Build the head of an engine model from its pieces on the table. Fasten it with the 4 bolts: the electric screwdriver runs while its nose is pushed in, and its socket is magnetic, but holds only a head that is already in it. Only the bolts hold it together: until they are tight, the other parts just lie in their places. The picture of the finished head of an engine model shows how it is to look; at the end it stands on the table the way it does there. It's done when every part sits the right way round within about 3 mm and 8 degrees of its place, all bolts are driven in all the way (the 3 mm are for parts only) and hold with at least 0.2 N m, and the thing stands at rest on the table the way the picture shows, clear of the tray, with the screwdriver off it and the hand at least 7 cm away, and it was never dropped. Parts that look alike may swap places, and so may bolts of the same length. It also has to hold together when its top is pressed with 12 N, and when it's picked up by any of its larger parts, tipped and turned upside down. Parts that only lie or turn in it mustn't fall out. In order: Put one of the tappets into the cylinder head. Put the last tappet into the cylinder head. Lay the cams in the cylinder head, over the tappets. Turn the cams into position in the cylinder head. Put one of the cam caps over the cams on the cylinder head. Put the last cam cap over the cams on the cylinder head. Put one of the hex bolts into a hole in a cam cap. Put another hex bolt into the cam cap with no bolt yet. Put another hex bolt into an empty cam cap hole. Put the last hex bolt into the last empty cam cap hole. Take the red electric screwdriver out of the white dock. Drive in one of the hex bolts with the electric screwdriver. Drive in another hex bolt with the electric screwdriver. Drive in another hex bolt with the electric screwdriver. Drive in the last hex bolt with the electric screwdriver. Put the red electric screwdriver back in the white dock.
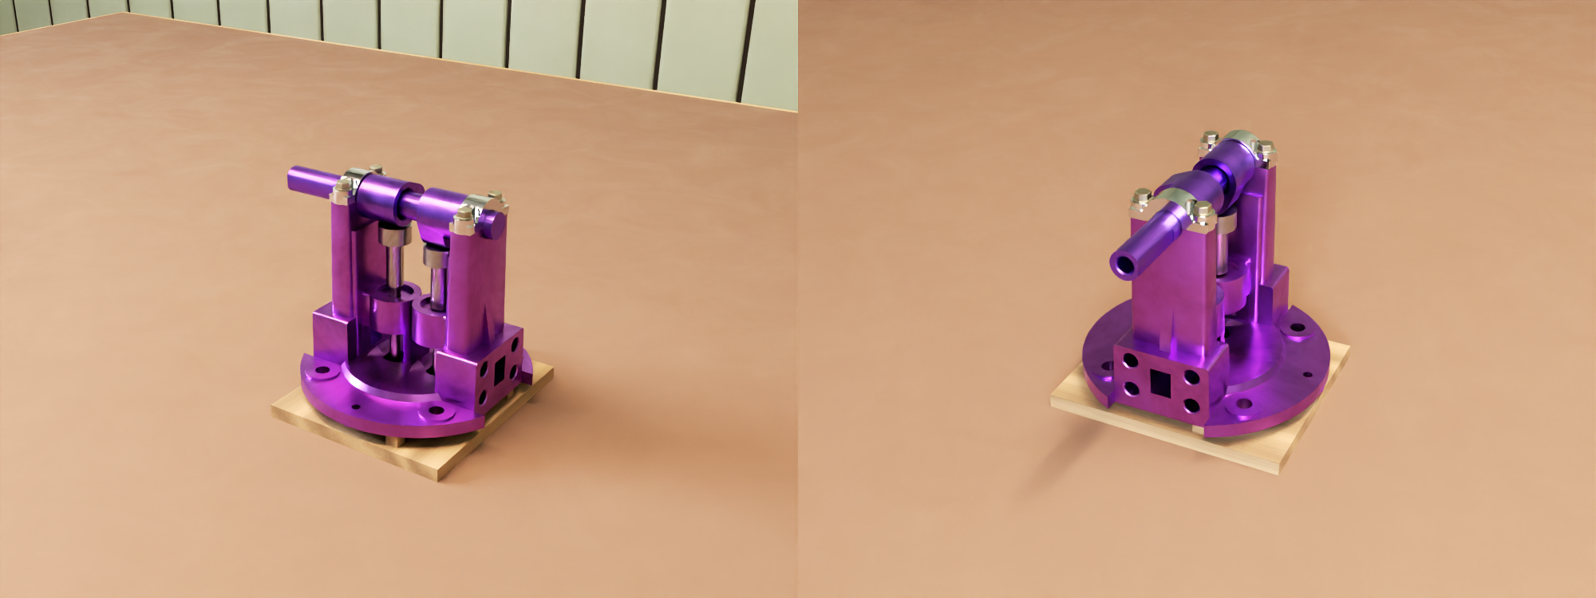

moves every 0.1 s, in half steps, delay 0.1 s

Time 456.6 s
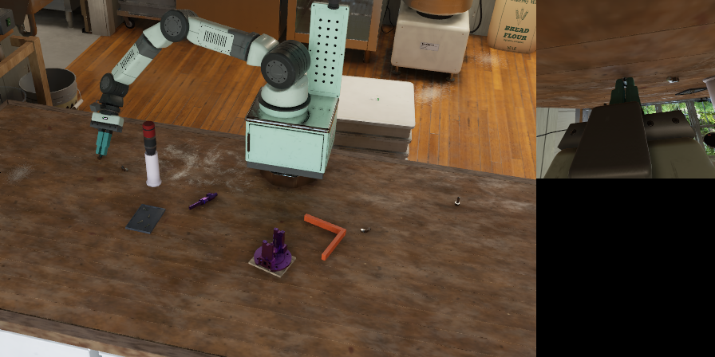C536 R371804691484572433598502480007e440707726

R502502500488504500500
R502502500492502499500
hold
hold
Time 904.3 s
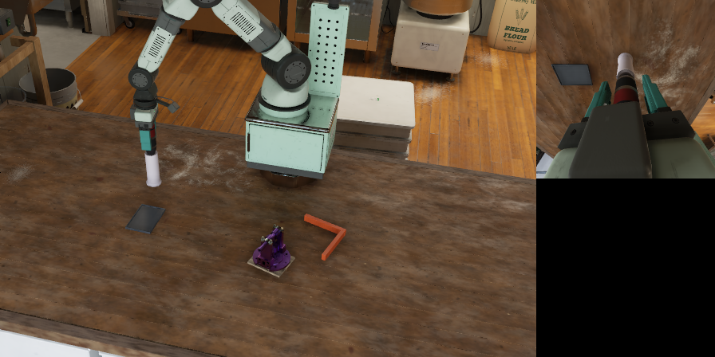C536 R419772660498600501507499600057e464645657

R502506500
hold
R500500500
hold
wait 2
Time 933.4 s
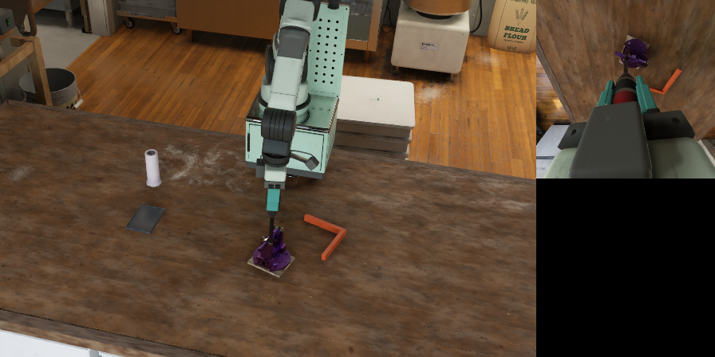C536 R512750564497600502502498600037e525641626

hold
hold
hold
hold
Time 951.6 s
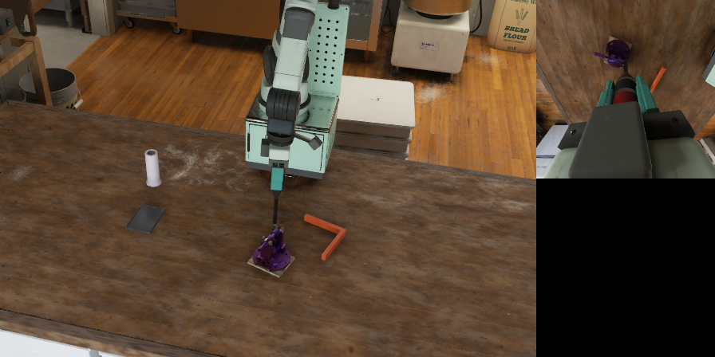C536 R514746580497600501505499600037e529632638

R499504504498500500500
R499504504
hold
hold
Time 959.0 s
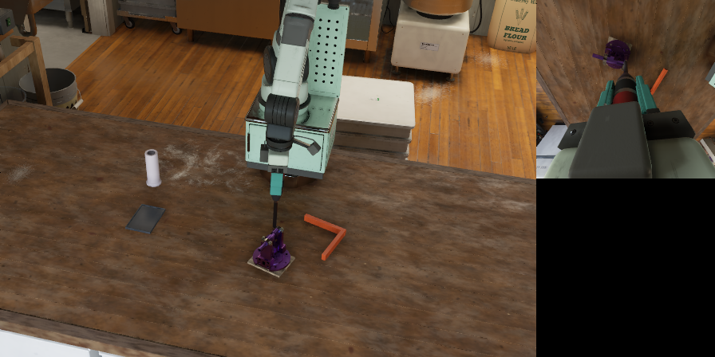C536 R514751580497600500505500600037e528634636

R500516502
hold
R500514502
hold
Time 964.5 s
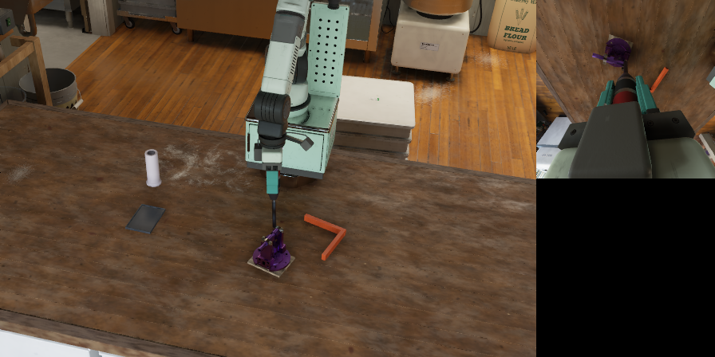C536 R511751582507600494504506600037e521632638

R478506515487500480500
R478508515487500480500
R476506513489500480500
R478506513488500482500
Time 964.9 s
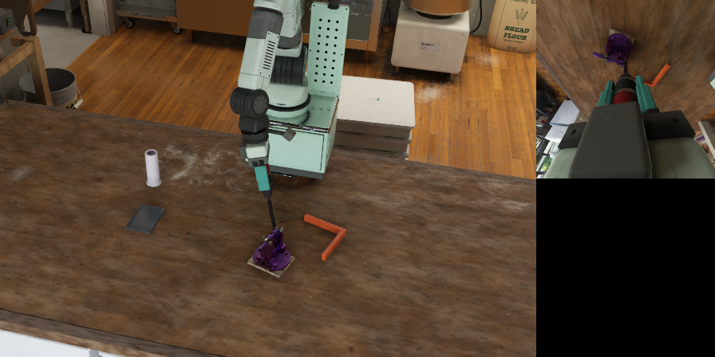C536 R506752585523596485506514599037e510631641

R482506512490502485500
R489504507493500491500
R494504503497500496500
hold
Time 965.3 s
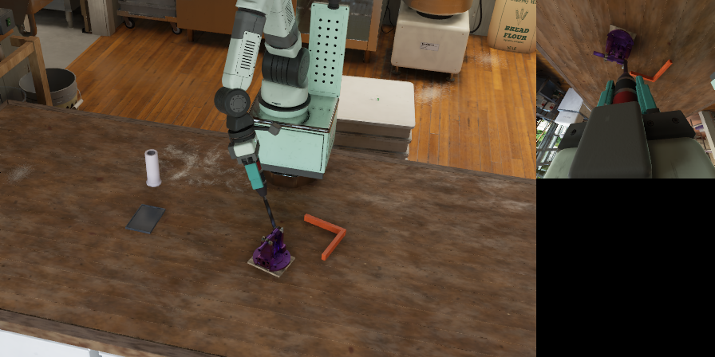C536 R503752587531593480507519598037e504632642

hold
R500500500
hold
R498498500
R496492503
R495482505500500502500
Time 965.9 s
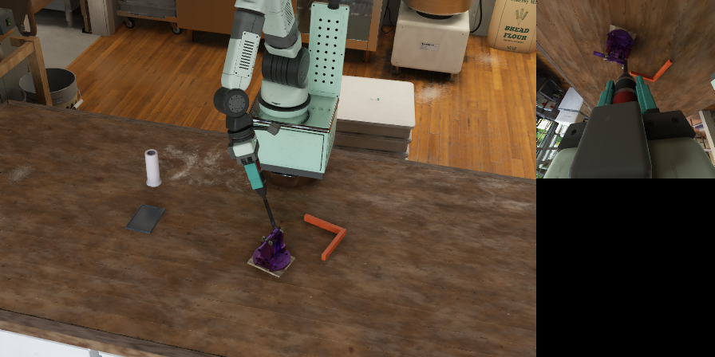C536 R503752587531593480508519598037e504631643

R504472499503500506500
R518468488508502513500
R531472480513502520500
R544482476515502524500
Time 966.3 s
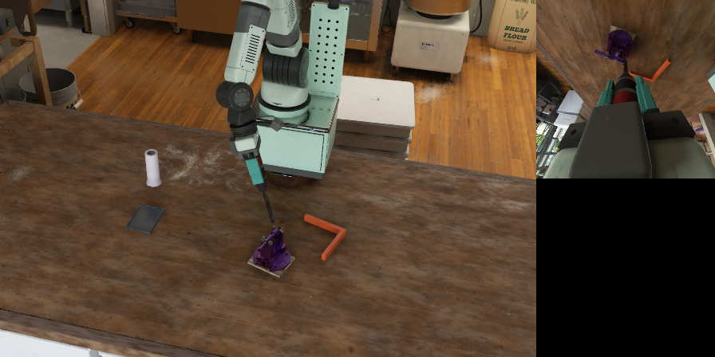C536 R504748587526595482507517598037e508629645

R546490472517502524500
R542494473515502522500
R536496475513502520500
R531498478510502517500
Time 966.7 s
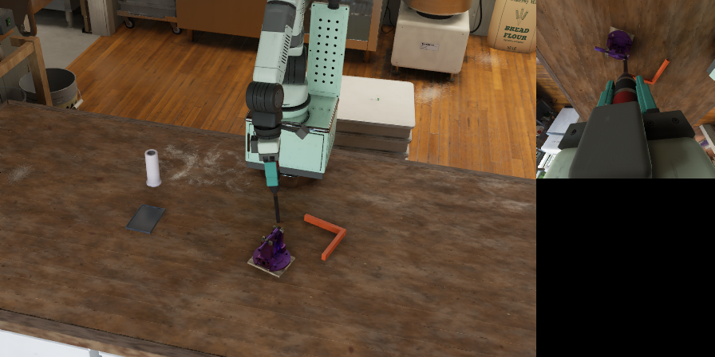C536 R514745581508600494506505600037e522631641

R522498485507500511500
R516498488505500507500
R509498493503500504500
R508496497501500504500
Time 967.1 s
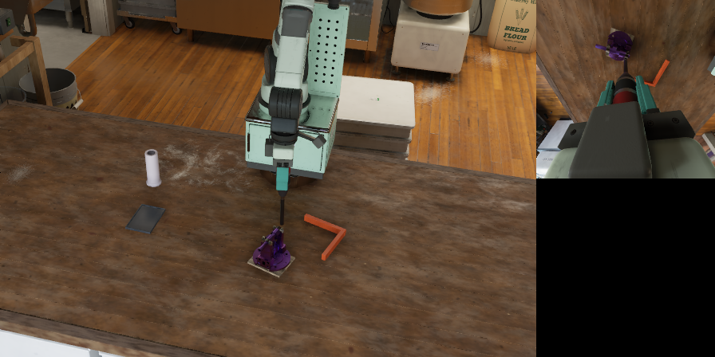C536 R519745577500600500507500600037e527632638

hold
hold
hold
hold
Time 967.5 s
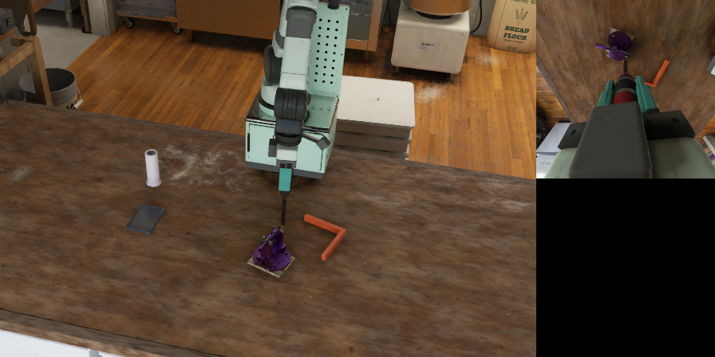C536 R519745577498600500506500600037e528632638

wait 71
R498500500
R498504500
R496506499
R498504500
hold
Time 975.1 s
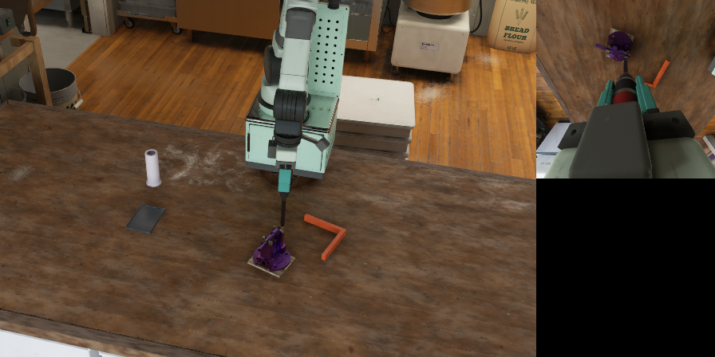C536 R519746577498600500506500600037e527633637

hold
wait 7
R500500500
R500502500
R500504500
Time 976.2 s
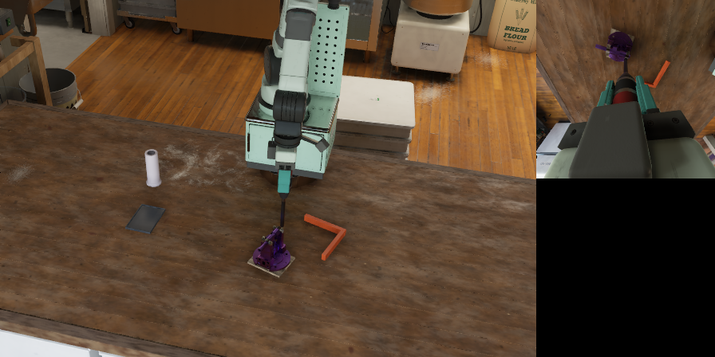C536 R519746577498600500506500600037e527633637

R500504500
R500504500
R500504502498500500500
R500504502
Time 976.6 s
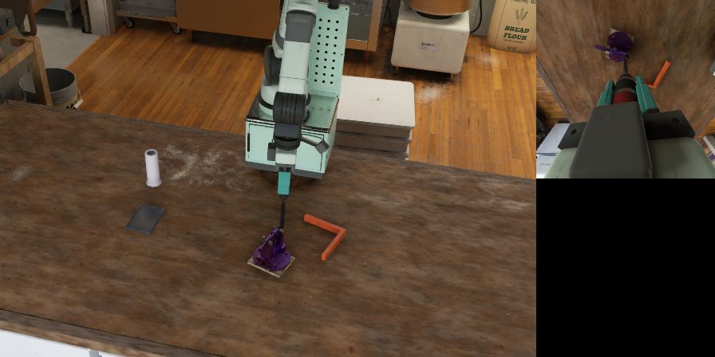C536 R519748577498600499506501600037e527633637

R500502500
R500502500
R500504500
hold
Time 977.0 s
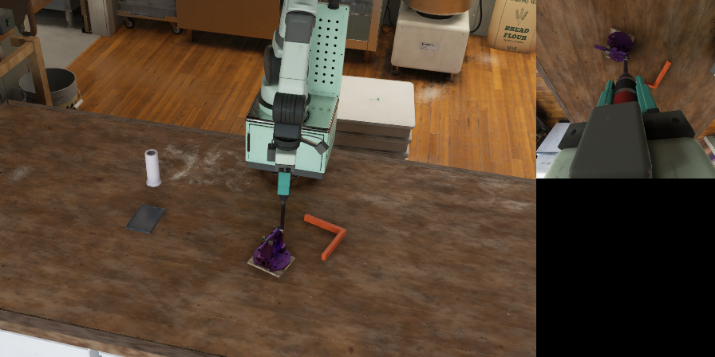C536 R519748577498600499506501600037e527633636

hold
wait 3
Re509504495
hold
hold
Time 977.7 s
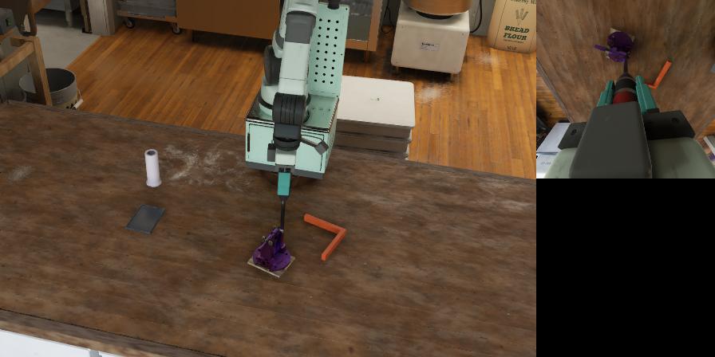C536 R519748577498600499506501600037e528633636

hold
hold
hold
hold
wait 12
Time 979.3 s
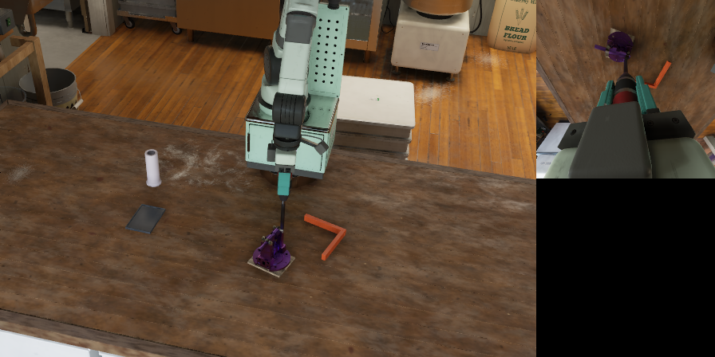C536 R519748577498600499506501600037e528633636

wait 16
R500504500
R500506500
R500508502
hold
hold
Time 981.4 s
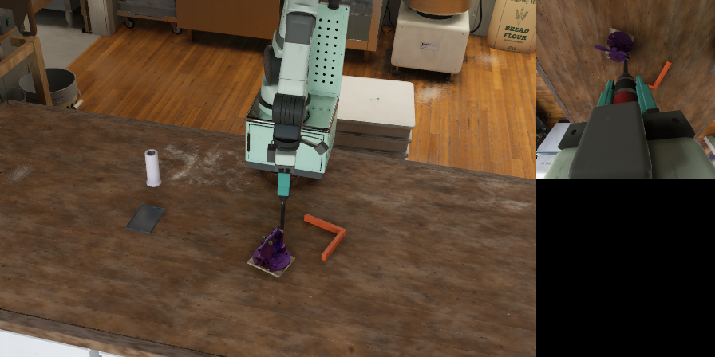C536 R519749577499600499506501600037e528634636

R500506500
hold
R500506500
R500506500
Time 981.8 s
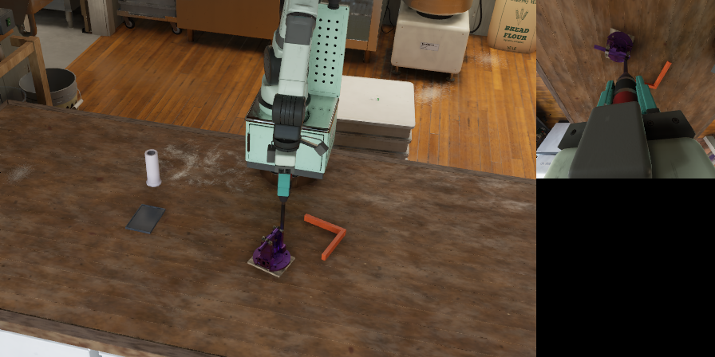C536 R519749577499600499506501600037e528634636

hold
R498506500
R500508500
hold
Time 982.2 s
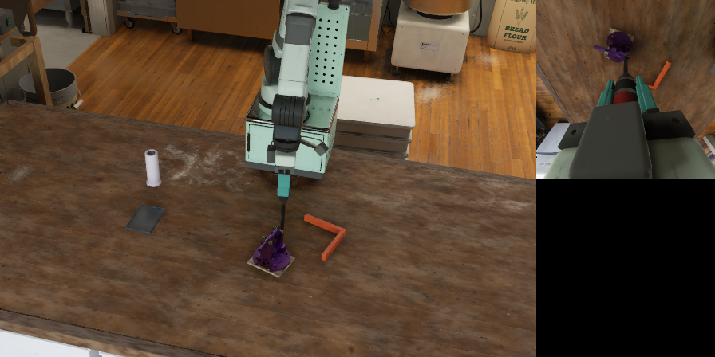C536 R519750577499600500506501600037e528634635

hold
hold
hold
hold
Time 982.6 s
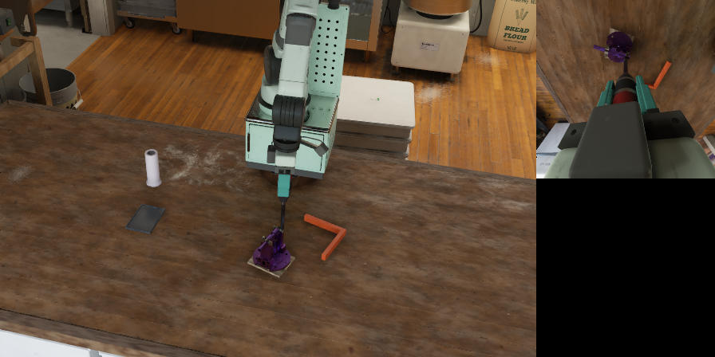C536 R519750577499600500506500600037e528634635

hold
Re509504495
hold
R500508500
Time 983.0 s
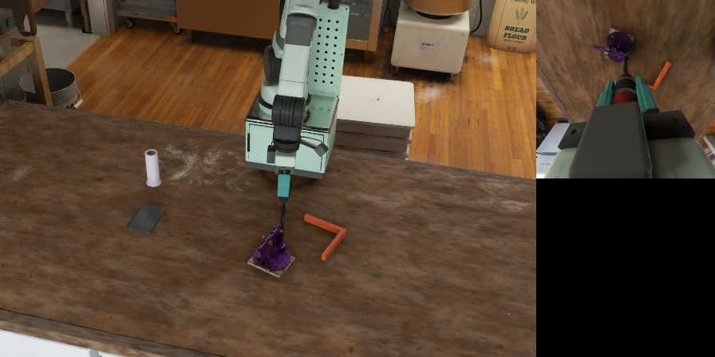C536 R519750577499600500506501600037e529634635

R498510500
R498512500
R500512500
R500514500
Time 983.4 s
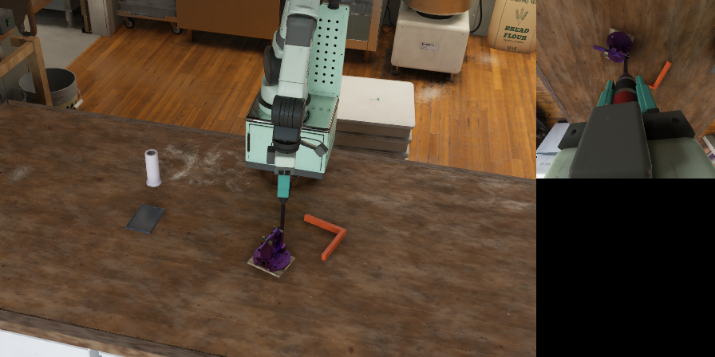C536 R519750577499600500506500600037e529634635

hold
hold
hold
hold
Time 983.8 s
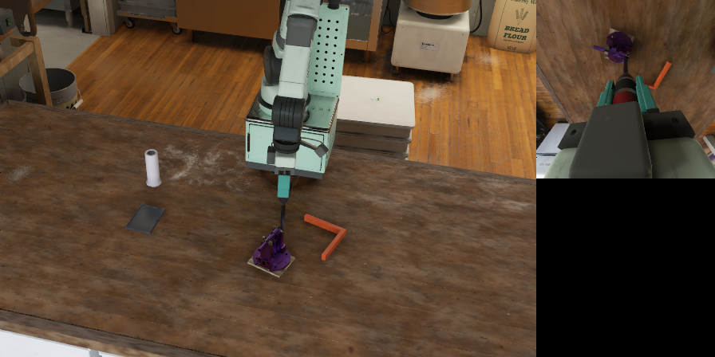C536 R519750577499600500506500600037e529634635

R500514500
hold
hold
R498514500
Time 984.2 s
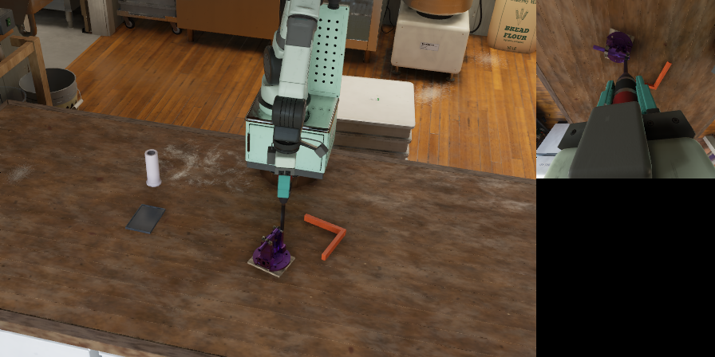C536 R519750577499600500506500600037e529634635

hold
R500516500
hold
hold
